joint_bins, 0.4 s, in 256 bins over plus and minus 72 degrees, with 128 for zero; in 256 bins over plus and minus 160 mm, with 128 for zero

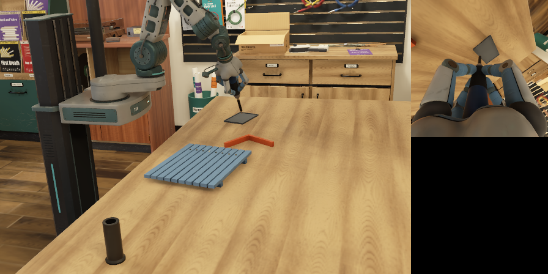R joints -19 22 11 134 -37 28 -66, 503 225 938, 5 53 -85, 10 84 53, 24, tips 0 -22 155, 20 0 155, 0 21 155, -21 0 155. Torso joints 597. Base. Camera 994 -1666 1400, -30 90 -32, 95 30 -5

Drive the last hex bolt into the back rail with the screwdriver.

133 126 125 110 143 156 105 15 128 128 128 128 128 128 128 128 128 128 128 128 128 128 128 128
